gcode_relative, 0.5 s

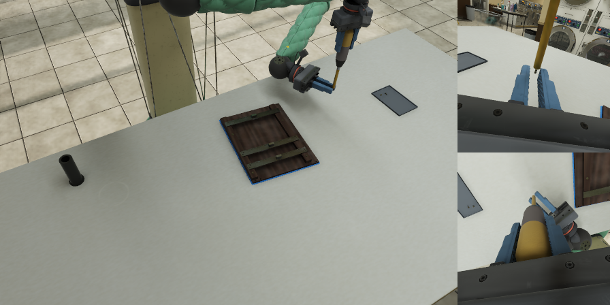R 705 336 292, 0 0 -100, -14 -99 0, 35. L 696 333 114, 91 42 0, 42 -91 0, 13. Base. Camera 1433 -460 966, -58 30 -76, 47 88 -1

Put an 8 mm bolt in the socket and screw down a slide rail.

T1 G91 G1 X1.3 Y-5.4 Z3.9 A0.0 B0.0 C0.0 S25.3
T2 G91 G1 X-14.1 Y-2.0 Z2.8
